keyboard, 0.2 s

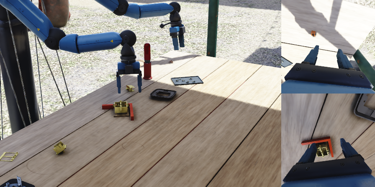R -62 662 1592, 1 98 -18, 100 0 7, 79. L 212 658 2229, 14 99 -10, 54 1 84, 60. Base. Camera 740, -1 39 92, 100 2 0

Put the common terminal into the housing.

L> a5 f1 s9 i1 j1 x35
